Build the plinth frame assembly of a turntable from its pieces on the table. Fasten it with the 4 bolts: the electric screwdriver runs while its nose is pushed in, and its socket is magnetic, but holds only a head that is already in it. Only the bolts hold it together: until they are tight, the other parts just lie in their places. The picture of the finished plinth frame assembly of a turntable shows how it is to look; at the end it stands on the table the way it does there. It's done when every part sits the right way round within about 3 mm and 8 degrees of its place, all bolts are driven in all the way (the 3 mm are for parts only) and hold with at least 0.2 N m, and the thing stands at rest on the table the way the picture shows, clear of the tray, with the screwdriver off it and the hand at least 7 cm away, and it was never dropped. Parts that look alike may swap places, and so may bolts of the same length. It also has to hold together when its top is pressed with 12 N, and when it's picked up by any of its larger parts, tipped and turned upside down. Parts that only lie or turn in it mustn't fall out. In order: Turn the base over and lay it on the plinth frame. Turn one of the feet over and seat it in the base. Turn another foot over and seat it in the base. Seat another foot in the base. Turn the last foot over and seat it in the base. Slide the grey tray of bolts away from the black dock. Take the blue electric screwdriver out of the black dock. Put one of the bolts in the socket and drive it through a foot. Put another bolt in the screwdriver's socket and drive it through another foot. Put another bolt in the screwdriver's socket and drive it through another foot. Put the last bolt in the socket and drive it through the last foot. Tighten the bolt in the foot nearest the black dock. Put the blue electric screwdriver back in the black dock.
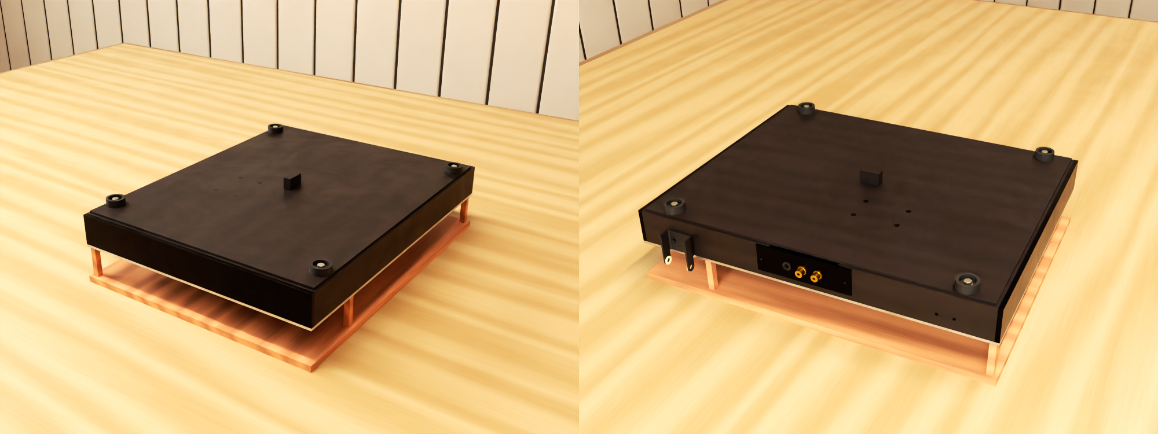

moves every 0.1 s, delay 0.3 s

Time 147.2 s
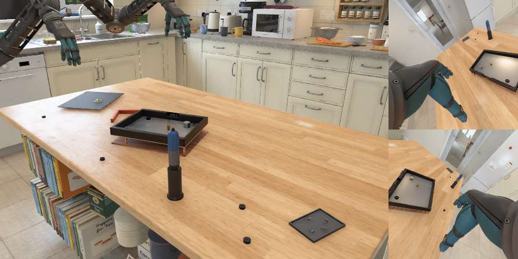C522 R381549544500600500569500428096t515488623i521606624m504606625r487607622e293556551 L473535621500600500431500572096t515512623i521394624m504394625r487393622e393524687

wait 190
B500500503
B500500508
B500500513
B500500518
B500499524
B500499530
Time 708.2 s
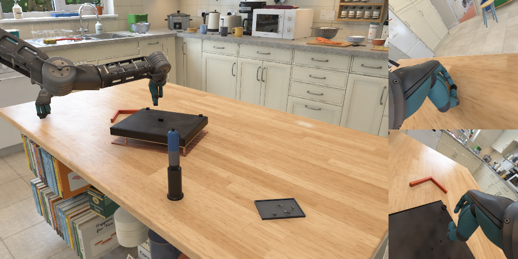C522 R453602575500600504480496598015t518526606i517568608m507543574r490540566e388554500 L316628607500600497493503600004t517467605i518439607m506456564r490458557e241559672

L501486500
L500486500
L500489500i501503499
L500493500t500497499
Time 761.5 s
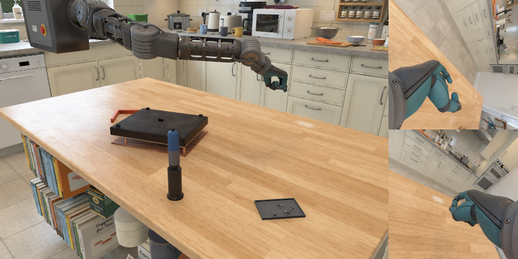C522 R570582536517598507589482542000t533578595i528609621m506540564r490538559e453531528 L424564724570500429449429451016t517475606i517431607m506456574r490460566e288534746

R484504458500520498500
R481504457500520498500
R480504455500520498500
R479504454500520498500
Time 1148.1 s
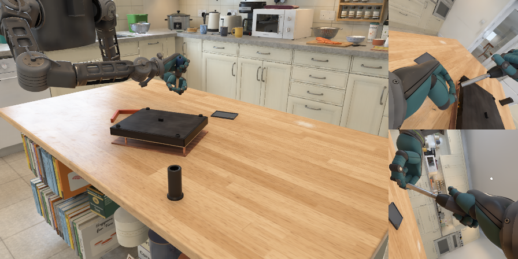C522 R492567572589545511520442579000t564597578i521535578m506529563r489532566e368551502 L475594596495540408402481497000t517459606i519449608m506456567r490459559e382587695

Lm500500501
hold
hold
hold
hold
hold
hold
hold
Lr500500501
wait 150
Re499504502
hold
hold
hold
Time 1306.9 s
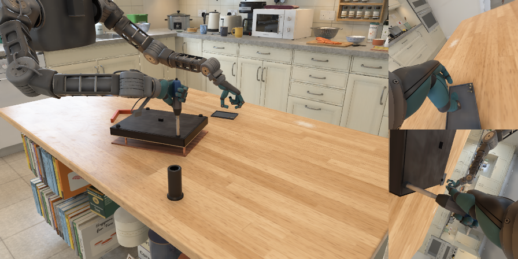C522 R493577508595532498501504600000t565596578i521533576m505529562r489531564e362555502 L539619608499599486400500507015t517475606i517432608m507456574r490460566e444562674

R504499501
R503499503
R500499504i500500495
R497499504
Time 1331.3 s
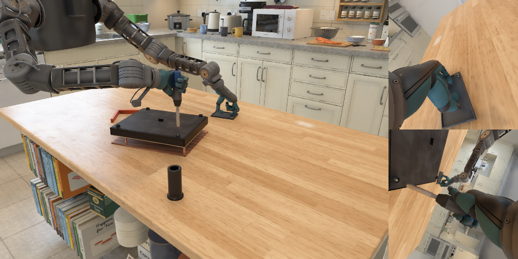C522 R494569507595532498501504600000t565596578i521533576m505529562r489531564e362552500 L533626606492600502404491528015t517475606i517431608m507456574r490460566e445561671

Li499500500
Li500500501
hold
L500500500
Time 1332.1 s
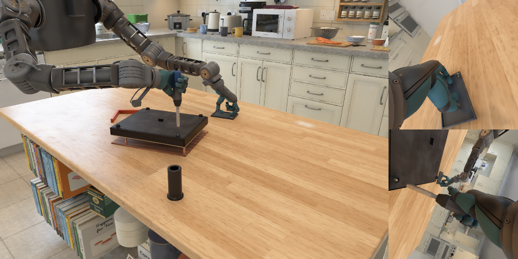C522 R494569507595532498501504600000t565596578i521533576m505529562r489531564e362552500 L533626606492600502404491528016t517475606i517431608m507456574r490460566e442564668

L509492505496506499500t500496499i501504498r500500499
L512493507493509499500t500492497i501508496m500500497r500500497
L514494509492510499500t501488496i502512495
L514494509492510498500t501490496m500500497r500500497
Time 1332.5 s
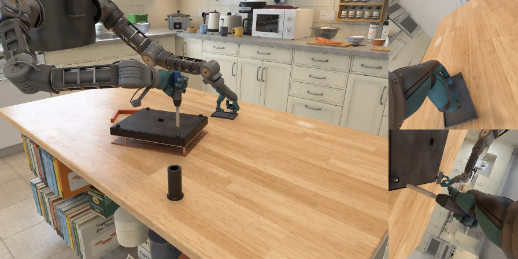C522 R494569507595532498501504600000t565596578i521533576m505529562r489531564e362552500 L533624607492600501405492529014t517474606i517432608m507456574r490460566e442564669

L512494506493508498500t501491497i501508497m500500497r500500497
L509496504495506499500t501492497i501507498m500500497r500500497
L505498502m500500497r500500497
Lt500496499i500504500m500500497r500499497
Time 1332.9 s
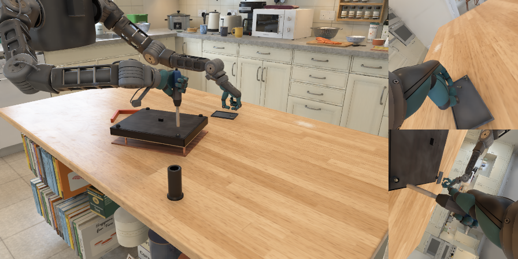C522 R494569508595532498501503600000t565596578i521533576m505529562r489531564e362552500 L538622610493600494409496541000t518464603i519442604m507456571r490460563e444562672

Lt499507504i498494505m500500503r500500506
Lr500501506
Li499494503r500500506
Lm499500502
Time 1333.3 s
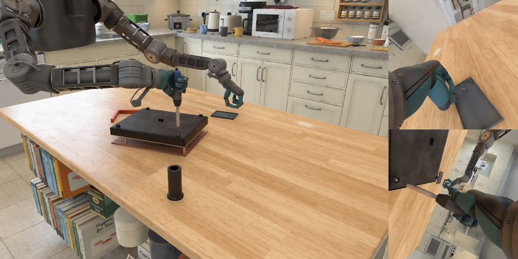C522 R494569507595532498501504600000t565596578i521533576m505529562r489531564e362552500 L541620611493599488412500547000t518458603i520447604m507456567r490459559e445561672

Lm499500502
Lm500500502
Lm500500502
Lm500500502
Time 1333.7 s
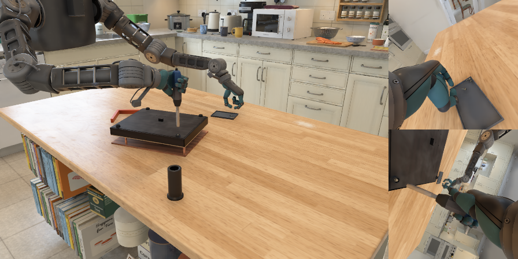C522 R494569507595532498501504600000t565596578i521533576m505529562r489531564e362552500 L541620611493599488412500547001t517465606i518440608m506456571r490460566e445561672

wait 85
Lt500504500i499497500
hold
L500501499t500504500i499497500
L497501497502500500500t500506502i499494500
L492502495505500500500t500503500i500497499
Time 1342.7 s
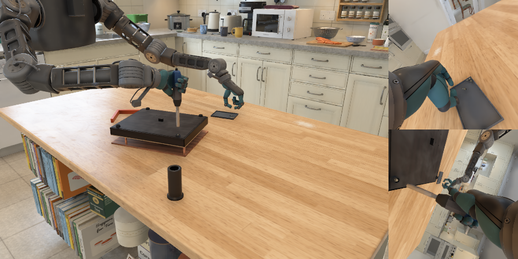C522 R494569507595532498501504600000t565596578i521533576m505529562r489531564e362552500 L541620611493599488412500547004t517467606i518439608m506457574r490459566e445561672

L486503494508500501500t500504500i500496500
L483504494510500501500i500498500
L485503495509501501500
L489502497506501500500
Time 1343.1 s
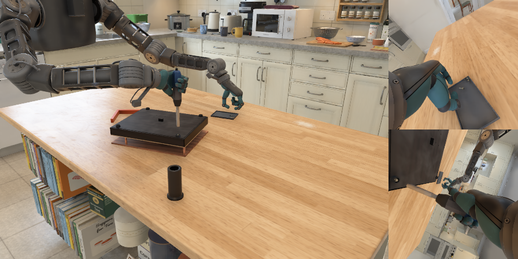C522 R494569507595532498501504600000t565596578i521533576m505529562r489531564e362552500 L539621610493600493412498547012t517473607i517434608m506456574r490459566e445561672

L495501499503500500500
hold
L500500499
hold
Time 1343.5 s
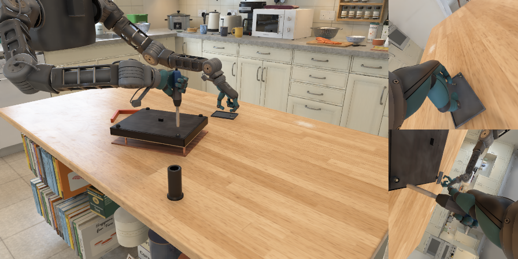C522 R494569507595532498501504600000t565596578i521533576m505529562r489531564e362552500 L533622609493600503412492547015t517475607i517432608m506456574r490459566e443563672

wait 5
L501501500
L501502499
L501503499
L500504499
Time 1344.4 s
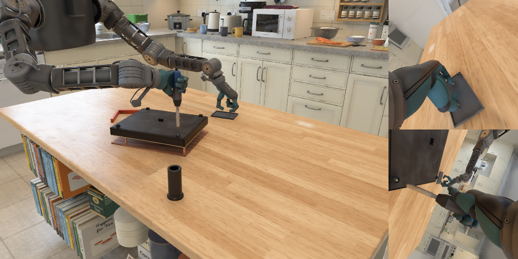C522 R494569507595532498501504600000t565596578i521533576m505529562r489531564e362552500 L533622608492600504412491547015t517475607i517432608m506456574r490459566e443563672

L500505499
L501504499
L501503499
L501502500
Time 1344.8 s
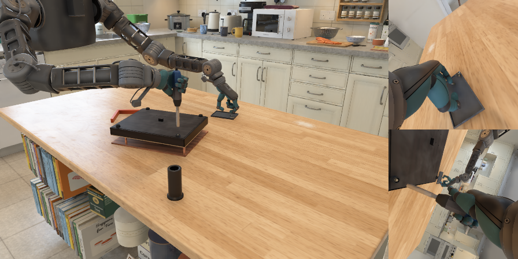C522 R494569507595532498501504600000t565596578i521533576m505529562r489531564e362552500 L533623608492600504412491547015t517475607i517432608m506456574r490459566e443563671

L500503500
L500503500
L500503499
L500503499
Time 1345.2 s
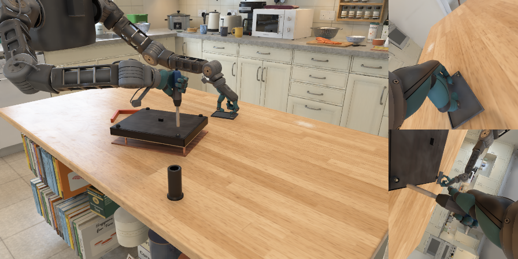C522 R494569507595532498501504600000t565596578i521533576m505529562r489531564e362552500 L533625608492600504412491547015t517475607i517432608m506456574r490459566e443563671

L500503500
L500500500
hold
hold
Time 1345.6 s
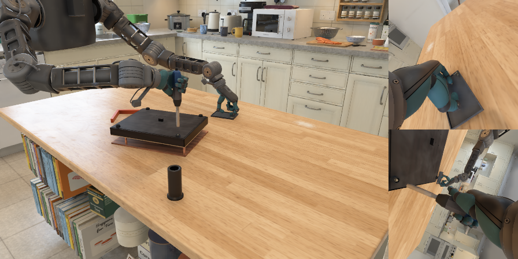C522 R494569507595532498501504600000t565596578i521533576m505529562r489531564e362552500 L533626608492600504412491547015t517475607i517432608m506456574r490459566e443563670

hold
Li499499500
hold
hold
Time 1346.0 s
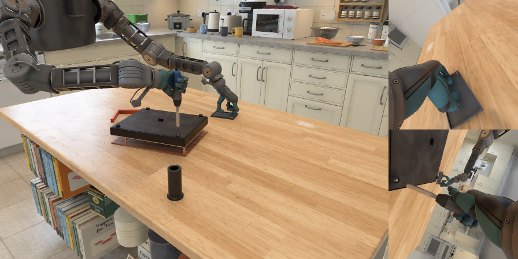C522 R494569507595532498501504600000t565596578i521533576m505529562r489531564e362552500 L533626608492600504412491547015t517475607i517432608m506456574r490459566e443563670

hold
hold
hold
hold
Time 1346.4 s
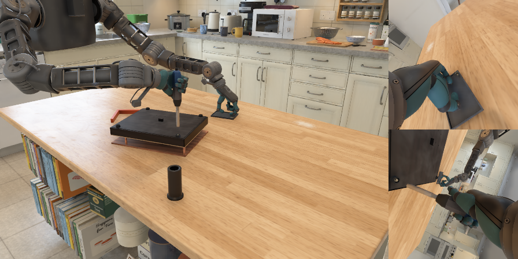C522 R494569507595532498501504600000t565596578i521533576m505529562r489531564e362552500 L533626608492600504412491547015t517475607i517431608m506456574r490459566e443563670

L500501500
hold
L499501500
L498501499i500500501
L497501498
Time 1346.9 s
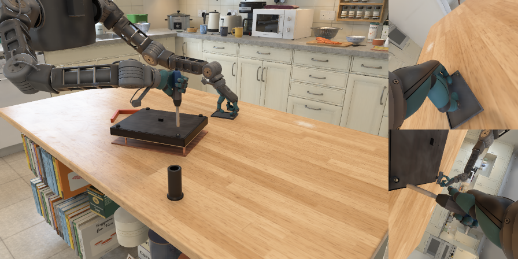C522 R494569507595532498501504600000t565596578i521533576m505529562r489531564e362552500 L533626608492600504412492547015t517475607i517431607m506456574r490459566e443563670

L496501498
L496501497
L496501497
L496500497
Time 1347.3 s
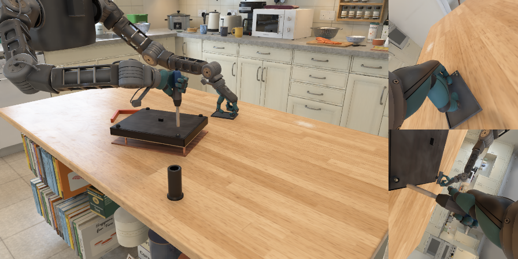C522 R494569507595532498501504600000t565596578i521533576m505529562r489531564e362552500 L532626607493600504412492547015t517475607i517431608m506456574r490459566e443564670

L496501497
L496501497
L496501497
L497501497
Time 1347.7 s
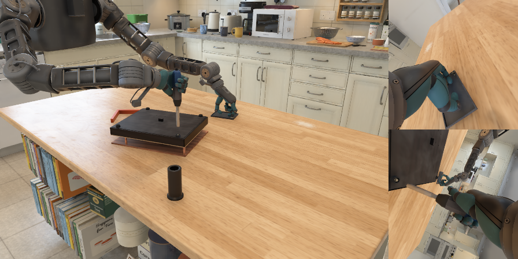C522 R494569507595532498501504600000t565596578i521533576m505529562r489531564e362552500 L531626606492600504412491547016t517475607i517431608m506456574r490459566e442565671

hold
L499500499
hold
hold
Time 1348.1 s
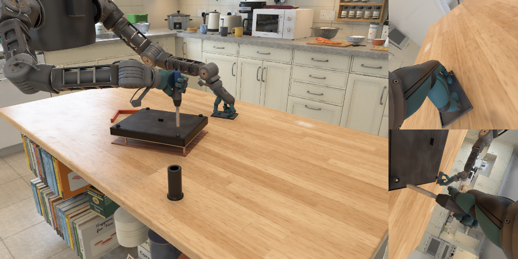C522 R494569507595532498501504600000t565596578i521533576m505529562r489531564e362552500 L529627605492600504412491547016t517475607i517431608m506456574r490459566e441565671

Le495505492
hold
hold
hold
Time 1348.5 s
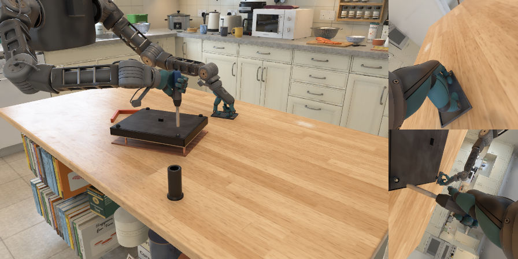C522 R494569508595532498501504600000t565596578i521533576m505529562r489531564e362552500 L529627605492600504412491547016t517475607i517431608m506456574r490459566e441566671

L501499501
L501498500
L500497499
L501496500
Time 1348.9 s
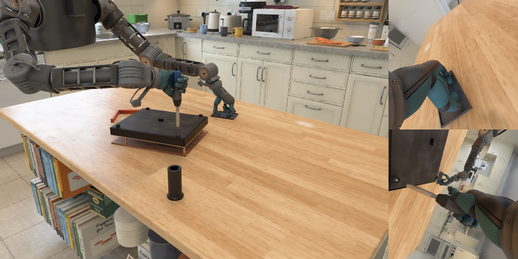C522 R494569508595532498501504600000t565596578i521533576m505529562r489531564e362552500 L529627605492600504412491547016t517475607i517431608m506456574r490459566e439567669

L503494501500502500500t500498499i500503499
L505492501498505501500t500495499i501505498m500500497r500500497
L509492501496508501500t500492497i501508496
L513493502494512501500t501488496i502511495m500500497r500500497
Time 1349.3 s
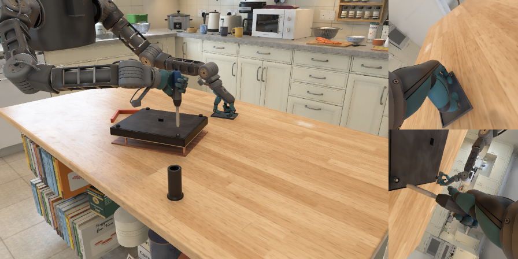C522 R494569507595532498501504600000t565596578i521533576m505529562r489531564e362552500 L529626605492600504412491547016t517475607i517431608m506456574r490459566e439567669

L516493503492515501500t501490496m500500497r500500497
L518494504491515501500t501490496i501509497m500500497r500500497
L516495504493513500500t501495499i501505500m500500497r500500497
L511496503495510500500t501495499i501505500m500500497r500499497
